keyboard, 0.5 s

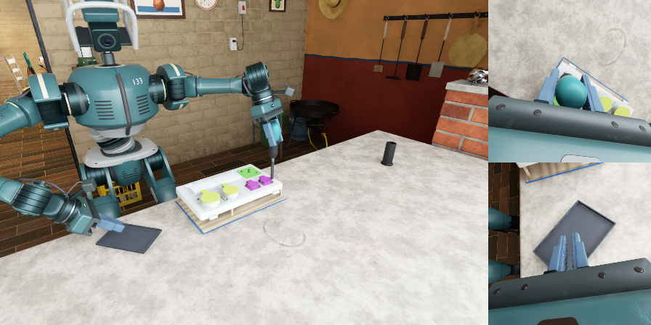R -348 479 610, 59 69 42, 58 0 -81, 9. L 96 319 826, 29 93 -21, -56 -1 -83, 34. Base. Camera 530, 0 43 90, 100 1 0

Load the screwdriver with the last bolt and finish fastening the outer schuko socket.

L> f9 s1 x34
